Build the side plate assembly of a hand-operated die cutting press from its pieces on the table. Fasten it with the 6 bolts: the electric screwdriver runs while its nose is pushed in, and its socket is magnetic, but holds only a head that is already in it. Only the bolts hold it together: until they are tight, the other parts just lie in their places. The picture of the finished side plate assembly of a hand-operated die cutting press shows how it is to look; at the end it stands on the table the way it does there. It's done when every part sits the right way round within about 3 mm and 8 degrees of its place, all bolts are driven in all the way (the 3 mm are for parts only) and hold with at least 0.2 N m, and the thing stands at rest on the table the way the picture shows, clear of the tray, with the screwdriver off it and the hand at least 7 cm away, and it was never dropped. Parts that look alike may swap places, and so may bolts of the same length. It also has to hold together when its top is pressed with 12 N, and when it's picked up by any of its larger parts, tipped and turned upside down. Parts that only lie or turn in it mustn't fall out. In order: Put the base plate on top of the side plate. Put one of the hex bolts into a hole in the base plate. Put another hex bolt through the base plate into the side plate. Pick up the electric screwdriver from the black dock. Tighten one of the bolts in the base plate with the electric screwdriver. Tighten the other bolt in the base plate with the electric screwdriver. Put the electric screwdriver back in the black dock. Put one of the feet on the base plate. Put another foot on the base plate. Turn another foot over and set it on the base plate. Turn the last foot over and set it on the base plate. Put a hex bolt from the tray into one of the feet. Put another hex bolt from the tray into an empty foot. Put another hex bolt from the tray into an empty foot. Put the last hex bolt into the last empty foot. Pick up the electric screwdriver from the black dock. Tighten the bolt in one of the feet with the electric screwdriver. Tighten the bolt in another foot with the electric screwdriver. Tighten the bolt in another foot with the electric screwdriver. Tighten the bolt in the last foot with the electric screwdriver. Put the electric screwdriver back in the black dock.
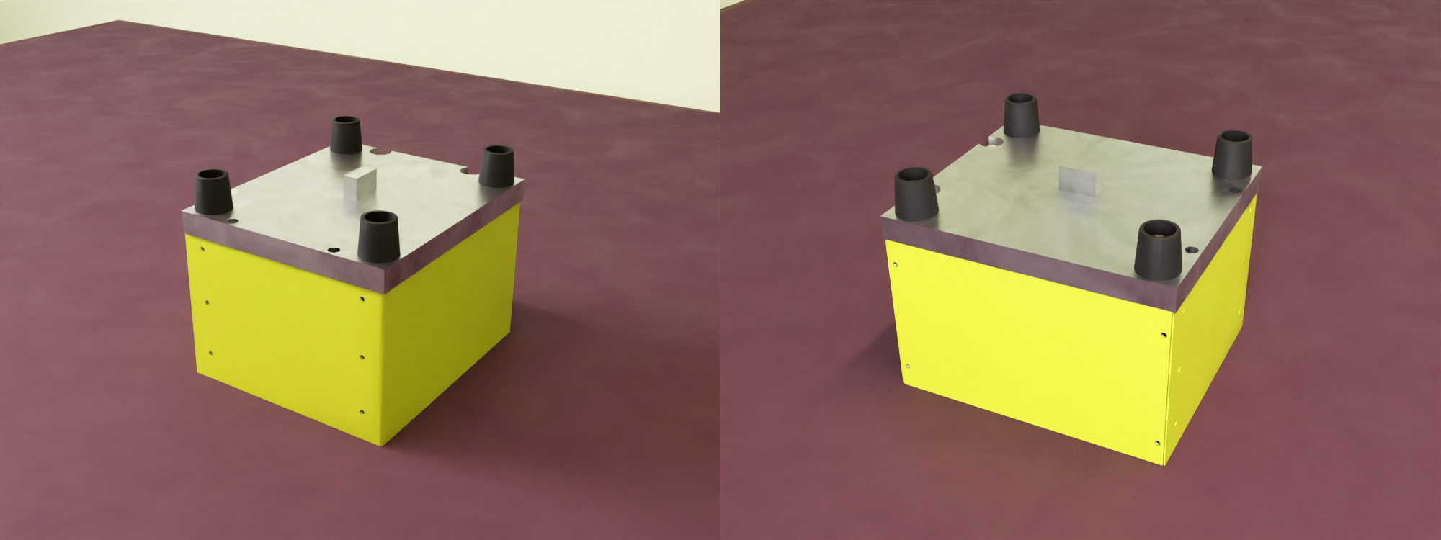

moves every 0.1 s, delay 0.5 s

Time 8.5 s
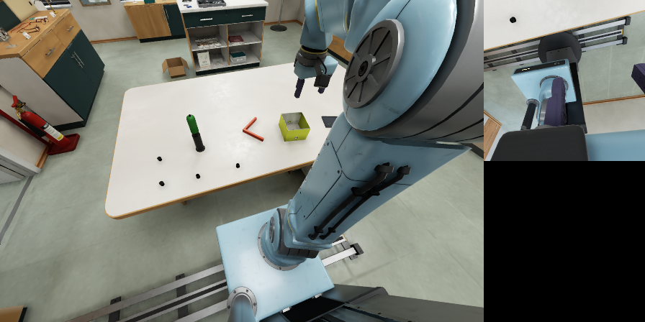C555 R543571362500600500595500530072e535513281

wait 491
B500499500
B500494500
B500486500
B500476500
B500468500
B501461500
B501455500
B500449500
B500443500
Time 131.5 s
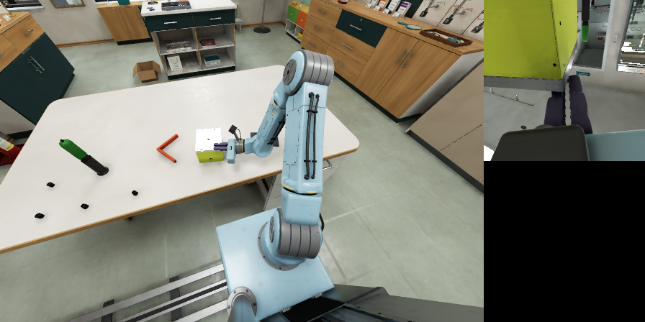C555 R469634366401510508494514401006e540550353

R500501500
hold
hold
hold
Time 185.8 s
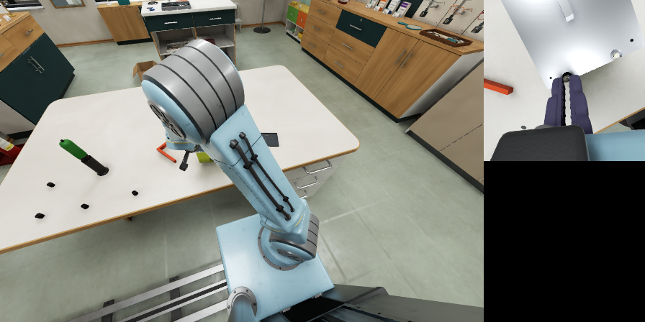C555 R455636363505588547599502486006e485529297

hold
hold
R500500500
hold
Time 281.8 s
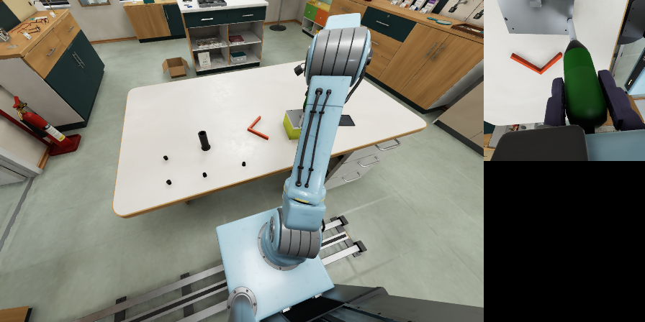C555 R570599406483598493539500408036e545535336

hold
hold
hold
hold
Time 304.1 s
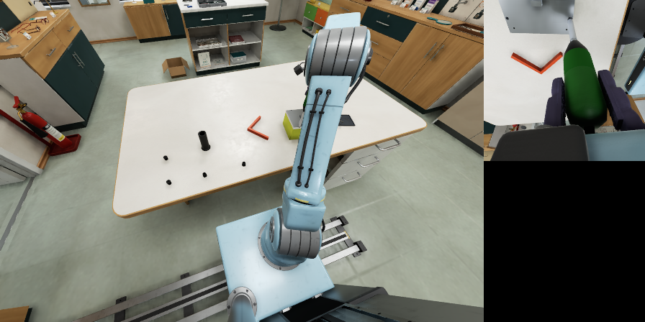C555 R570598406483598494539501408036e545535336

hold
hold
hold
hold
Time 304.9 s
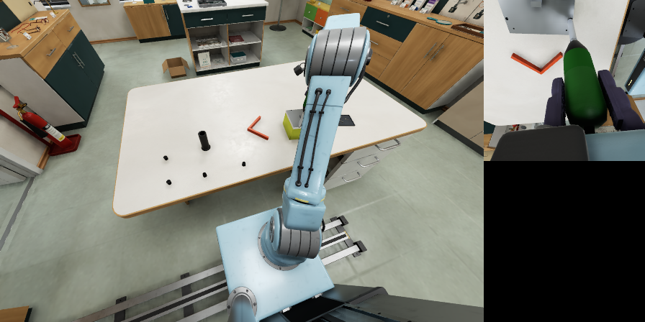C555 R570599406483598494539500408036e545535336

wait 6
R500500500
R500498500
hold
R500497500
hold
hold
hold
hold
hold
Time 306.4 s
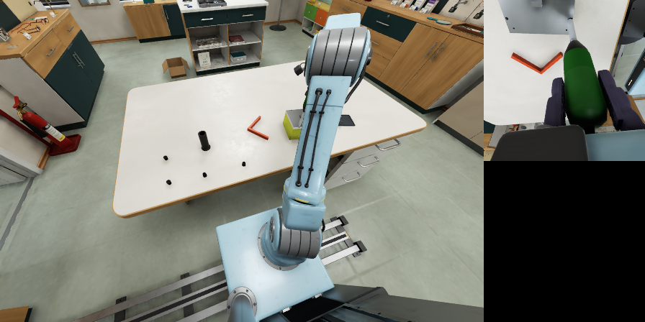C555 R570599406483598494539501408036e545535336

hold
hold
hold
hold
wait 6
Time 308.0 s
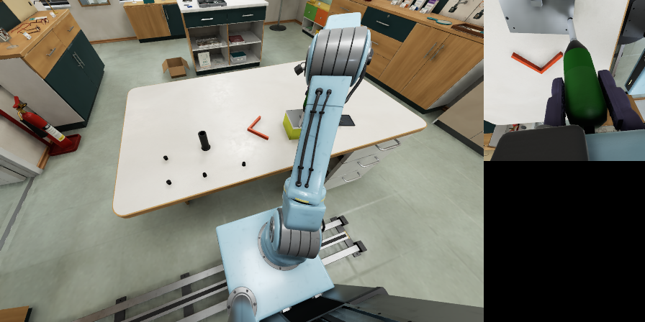C555 R570598406483598494539501408036e545535336

hold
hold
hold
hold
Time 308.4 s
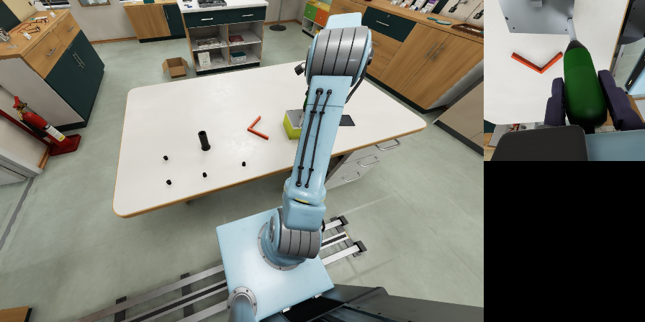C555 R570598406483598494539501408036e545535336

hold
hold
hold
hold
hold
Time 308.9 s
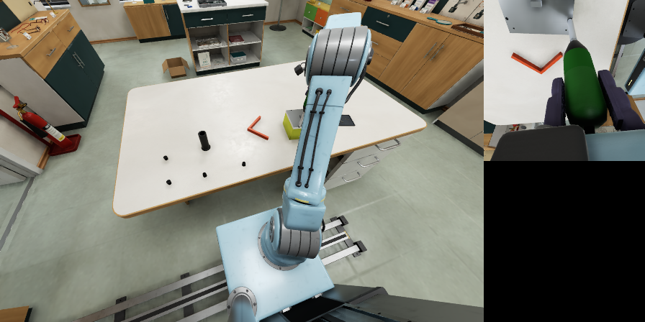C555 R570598406483598494539501408036e545535336

hold
hold
hold
hold
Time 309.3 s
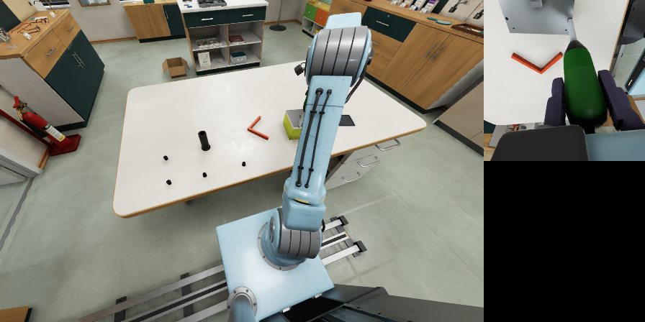C555 R570598406483598494539501408036e545535336

R500499500
hold
hold
hold
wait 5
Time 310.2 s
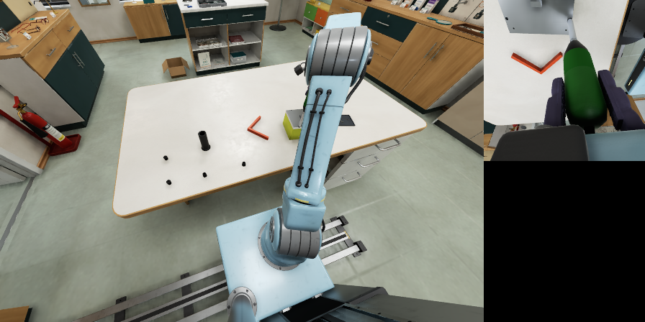C555 R570598406484598494539501408036e545535336

hold
hold
hold
hold
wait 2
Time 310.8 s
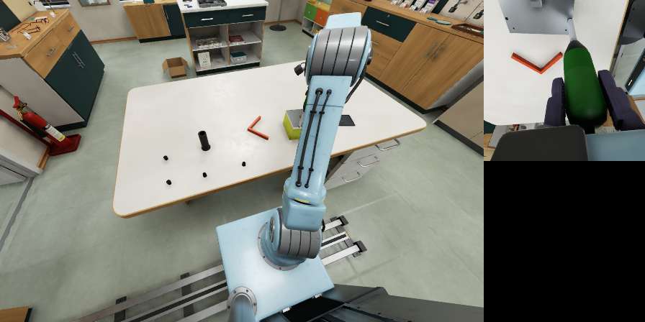C555 R570598406484598494539501408036e545535336

hold
hold
R499499500
hold
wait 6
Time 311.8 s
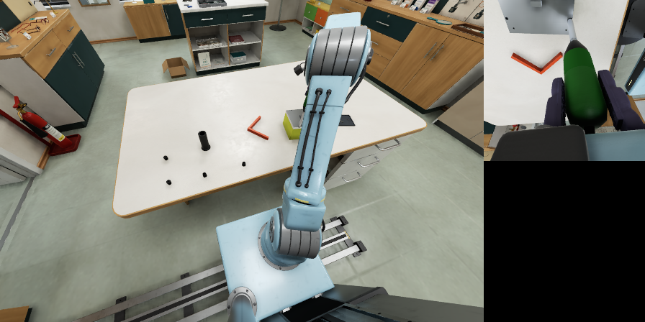C555 R570598406484599494539501408036e545534336

hold
hold
hold
hold
hold
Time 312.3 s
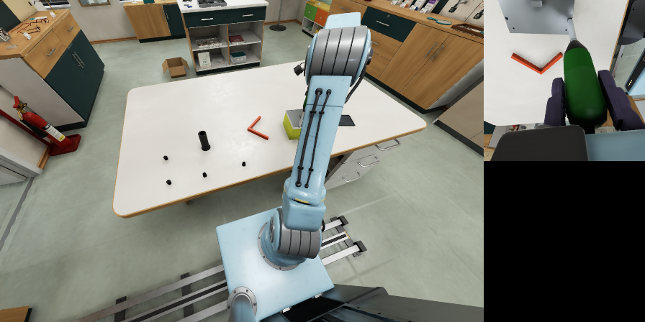C555 R570598406484599494539501408036e545534336

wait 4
R500500501
R500501501
R500501500
R500500500
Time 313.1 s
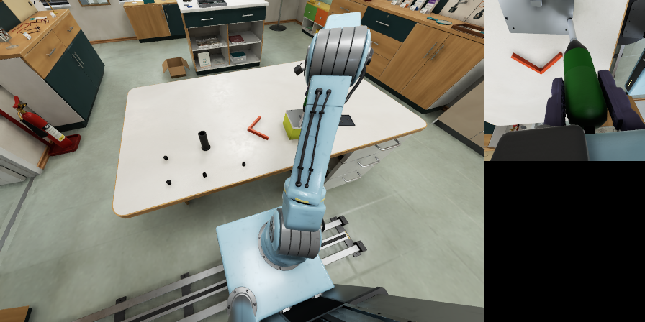C555 R570598406484599494539501408036e545534336

hold
hold
hold
hold
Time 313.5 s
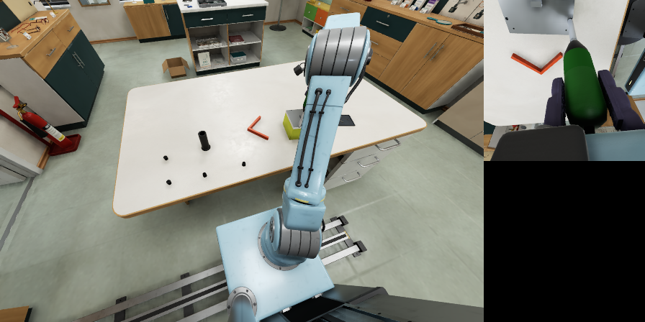C555 R570599406484598494539500408036e545535336

hold
hold
hold
hold
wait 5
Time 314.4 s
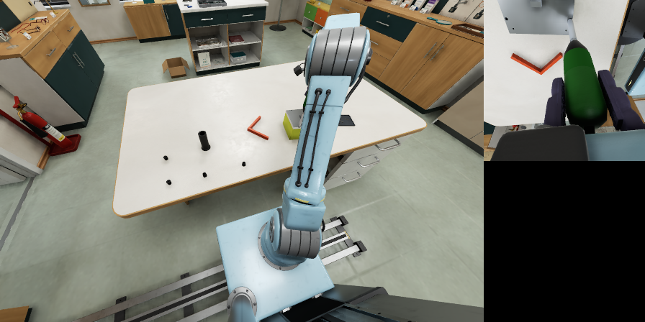C555 R570599406484598494539500408036e545535336

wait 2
R500499500
R500498500
R499497499
hold
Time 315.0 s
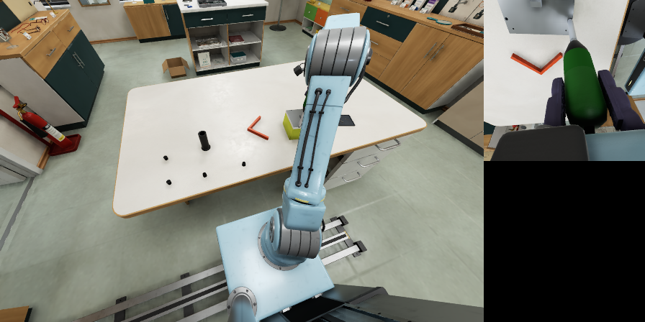C555 R570599406484598494539500408036e545535336

hold
hold
hold
hold
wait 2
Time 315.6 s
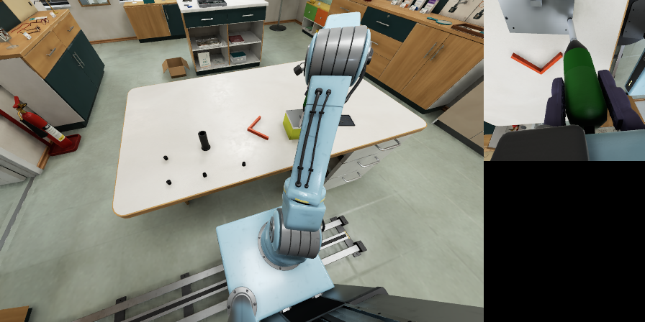C555 R569598406484599494539501408036e545534336

hold
hold
hold
hold
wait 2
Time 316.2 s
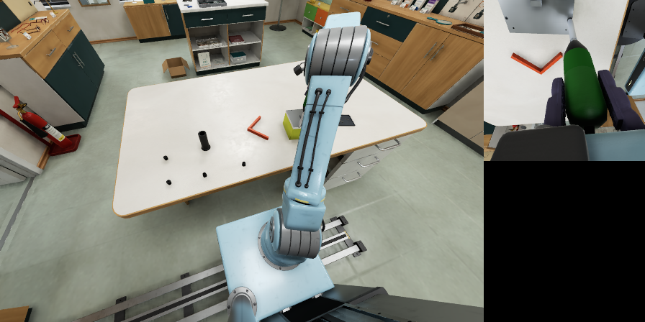C555 R569598406484599494539501408036e545534336

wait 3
R499499499
hold
hold
R499499500499500501500
hold
hold
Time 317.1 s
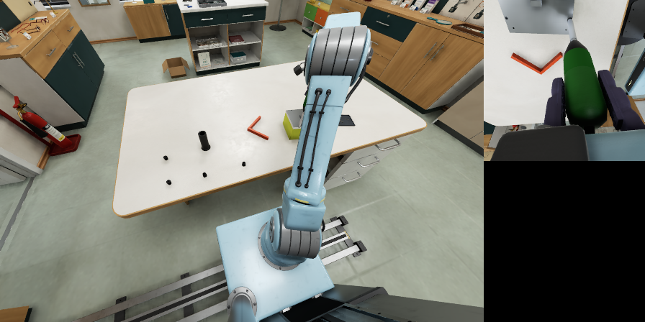C555 R569598406484599494539501408036e545534336

hold
hold
hold
hold
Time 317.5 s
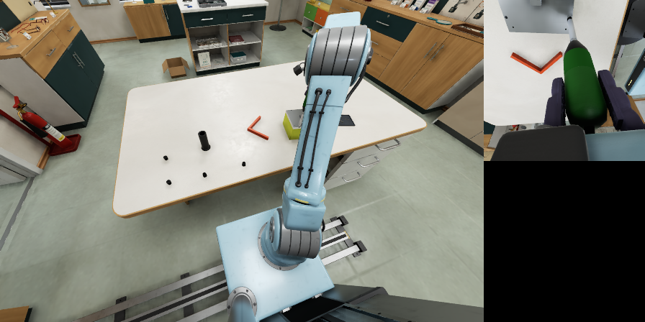C555 R569598406484599494539501408036e544534336

hold
hold
hold
hold
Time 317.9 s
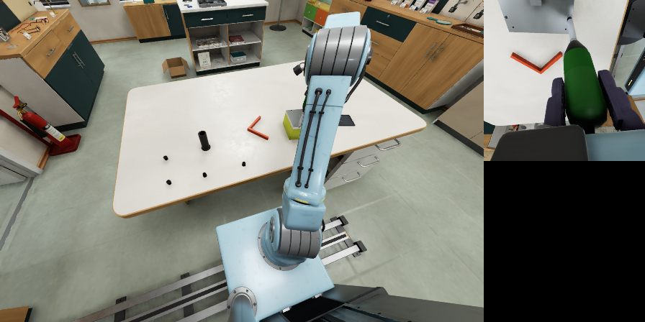C555 R569598406484599494539501408036e544534336

hold
hold
hold
hold
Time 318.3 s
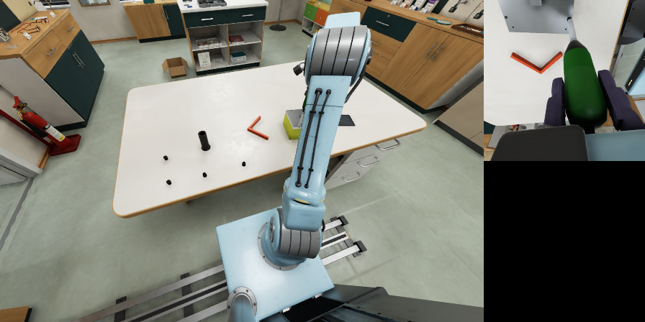C555 R569598406484599494539501408036e544534336

R501499499
hold
hold
hold
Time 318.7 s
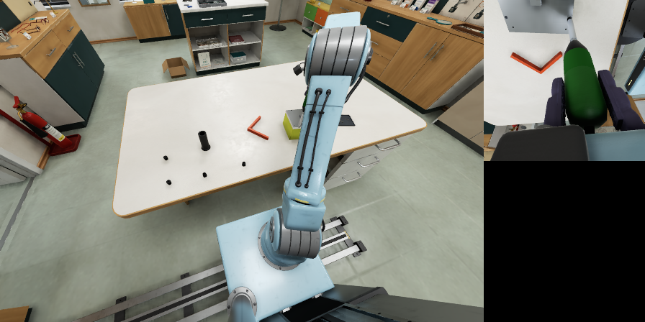C555 R569598406484599494539501408036e544534336

hold
hold
hold
hold
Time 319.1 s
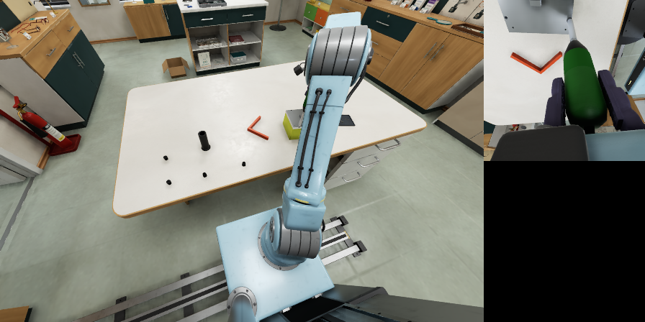C555 R569598406484598494539501408036e545534336

hold
hold
hold
hold
hold
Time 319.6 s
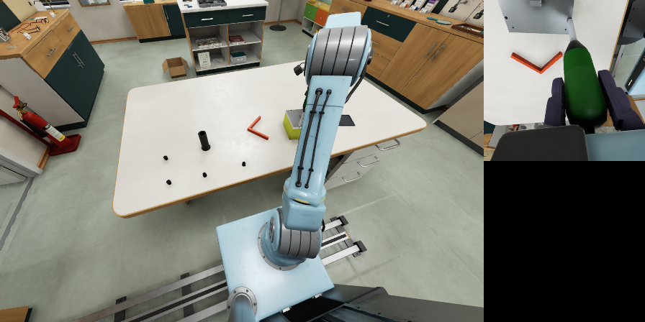C555 R569598406484598494539501408036e545534336

hold
hold
hold
hold
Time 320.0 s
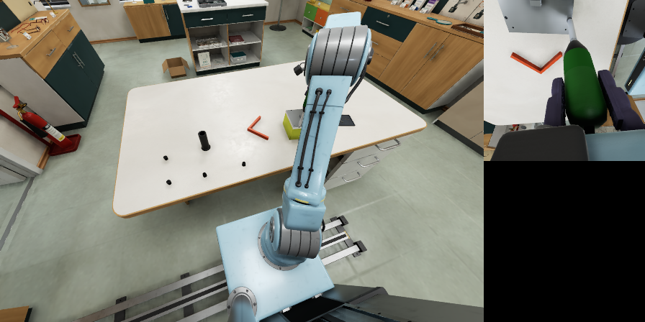C555 R569598406484598494539501408036e545534336

R500501500
hold
R500501500
hold
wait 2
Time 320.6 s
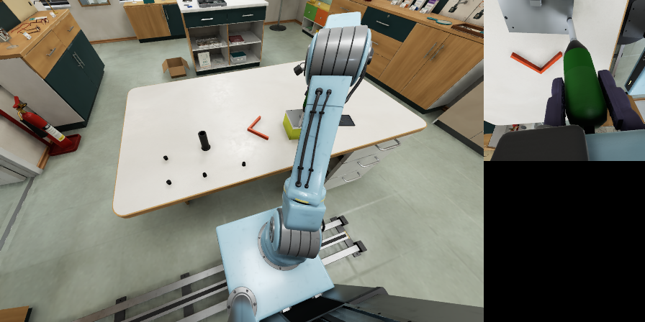C555 R569598406484598494539501408036e545534336

hold
hold
hold
hold
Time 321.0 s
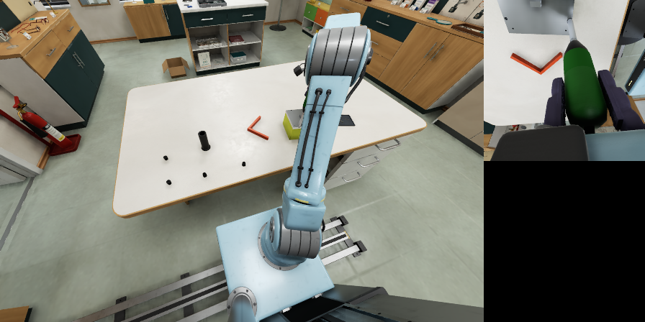C555 R569599406484598494539501408036e545534336

hold
hold
hold
hold
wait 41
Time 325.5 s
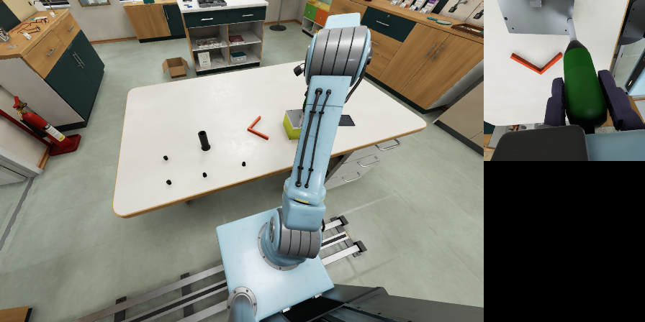C555 R569599406484598494539501408036e545534336

hold
hold
hold
hold
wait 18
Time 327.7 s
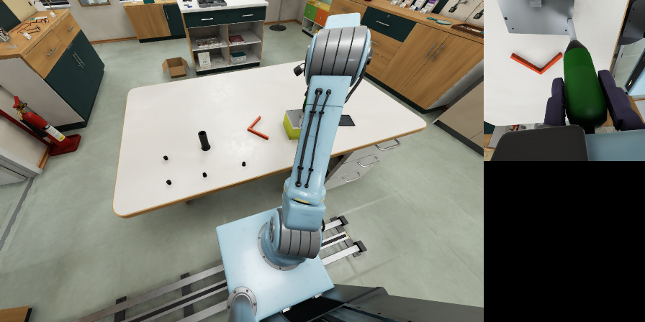C555 R569599406484598494539501408036e545535336

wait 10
R500502500
R500503500
R499505500
hold
R500504500
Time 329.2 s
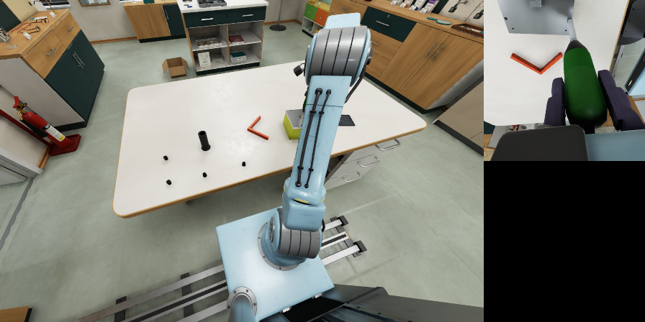C555 R569599406484598494539501408036e545535336

R500504500
hold
R499505500
hold
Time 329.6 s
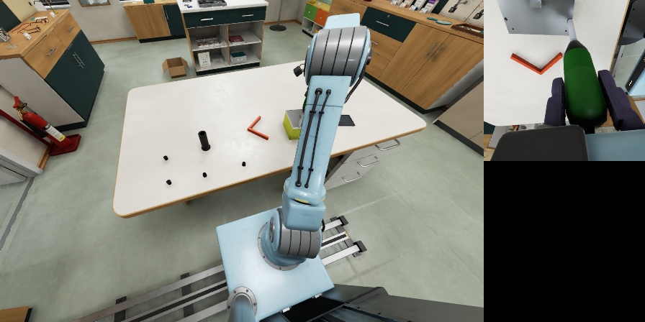C555 R569600406484599494539501408036e545535336

hold
R500504500
R500505500
hold
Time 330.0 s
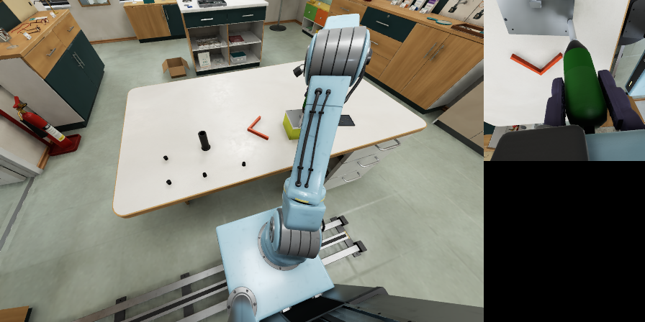C555 R569600406484599494539501408036e545535336

hold
hold
R500505500
hold
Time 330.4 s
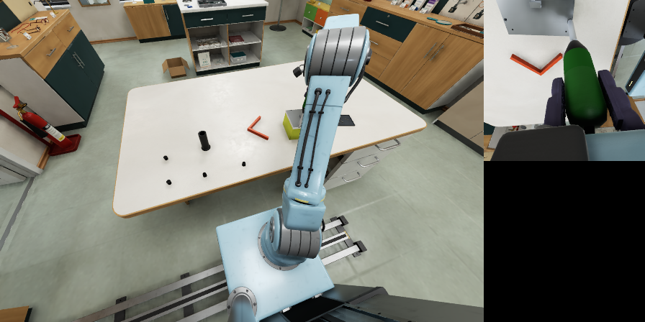C555 R569600406484599494539501408036e545535336

hold
hold
R499505500
hold
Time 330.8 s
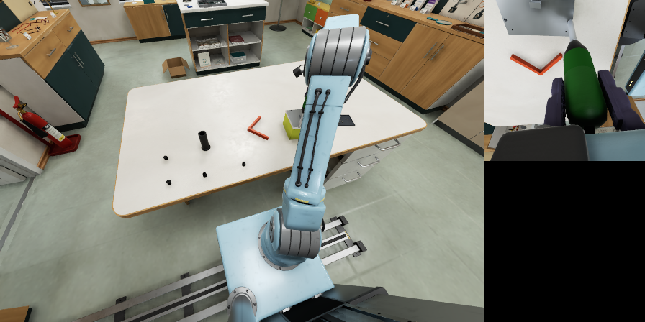C555 R569600406484599494539501408036e545535336

R500505500
hold
R500505500
hold
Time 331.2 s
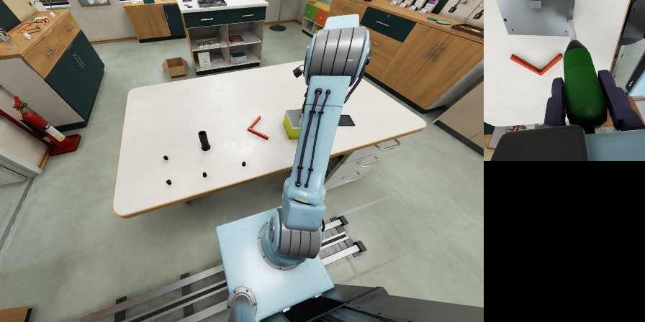C555 R569600406484598494539501408036e545535336

hold
R500506500
hold
R500505500
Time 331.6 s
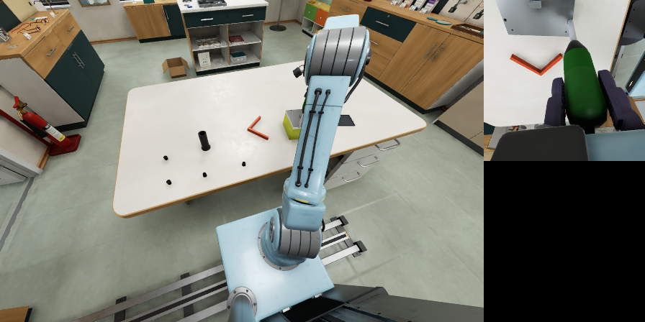C554 R569601406484598494539501408036e545535336

hold
hold
hold
R499505500
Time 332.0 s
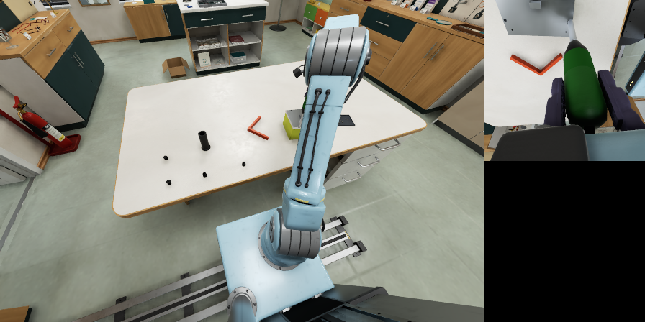C554 R569601406484599494539501408036e545535337

hold
hold
R500505500
hold
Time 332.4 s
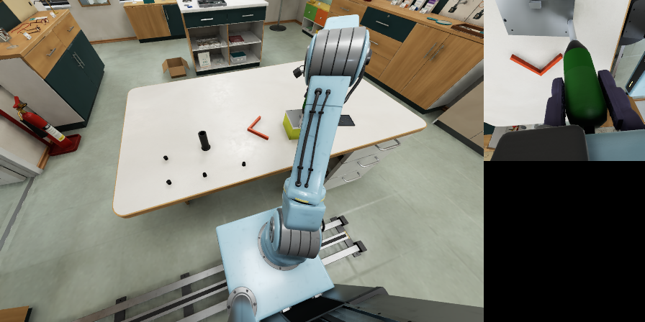C554 R570601406484598494539501408036e545535337

R500505500
hold
hold
R500506500
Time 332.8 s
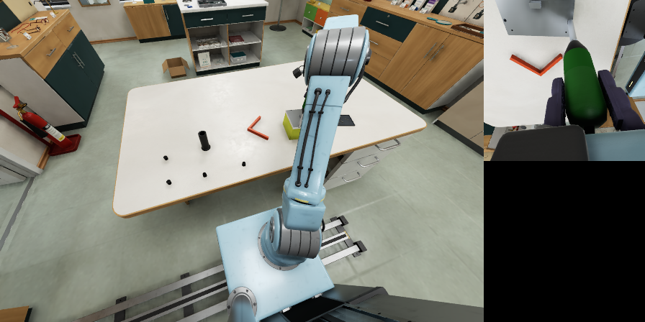C555 R569601406484599494539501408036e545535336

hold
R500505500
hold
hold
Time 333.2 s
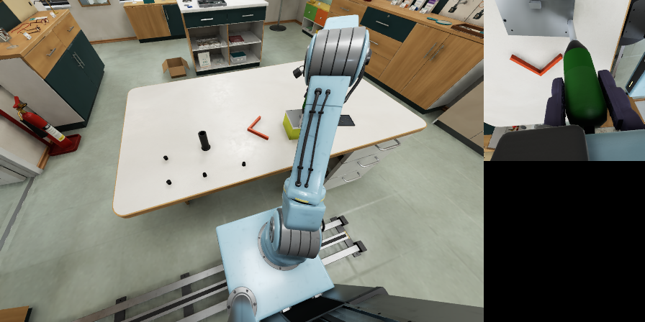C554 R569601406484599494539501408036e545535337

R499505500
hold
hold
R500505500
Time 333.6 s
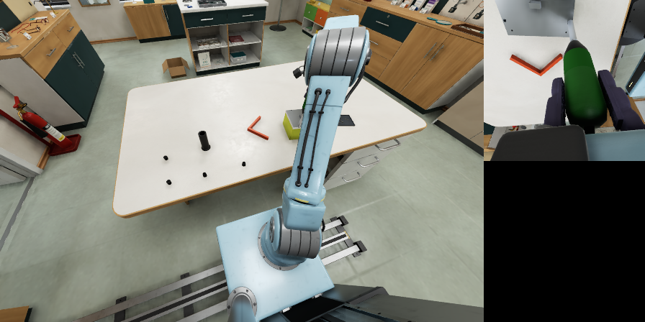C555 R570601406484598494539501408036e545535337

hold
R500506500
hold
hold
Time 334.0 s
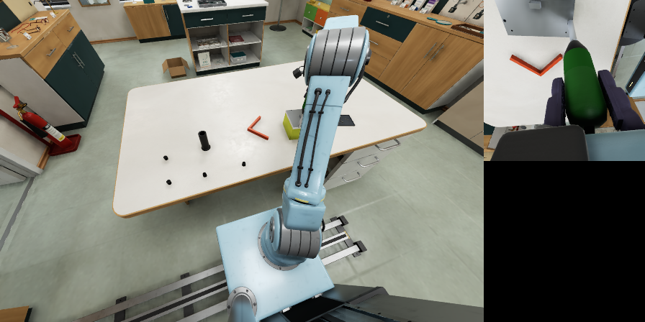C554 R569601406484599494539501408036e545535337

R500505500
hold
hold
R499505500
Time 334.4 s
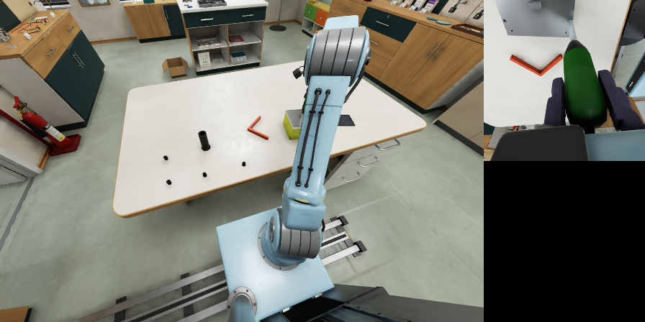C554 R569601406484598494539501408036e545535337

hold
hold
R500505500
hold
